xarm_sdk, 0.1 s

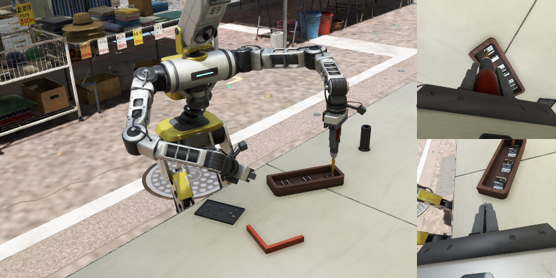R 479 -36 96, -19 77 -60, 97 25 1, 2. L 541 284 158, 1 0 -100, 44 -90 0, 35. Base. Camera 1668 -807 930, -80 41 -43, 48 87 -6
right.set_servo_cartesian([479.4, -35.6, 96.2, 178.8, -53.0, 105.6])
right.set_gripper_position(17)
left.set_servo_cartesian([540.8, 283.7, 158.0, 179.9, -0.3, 26.3])
left.set_gripper_position(267)
base.move(0.0, 0.0, 0.0)

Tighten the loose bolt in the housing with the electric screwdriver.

right.set_servo_cartesian([479.7, -35.5, 95.8, 178.9, -52.9, 105.6])
right.set_gripper_position(34)
left.set_servo_cartesian([534.5, 292.4, 159.1, 176.3, -0.7, 26.3])
left.set_gripper_position(190)
base.move(0.0, 0.1, 0.0)
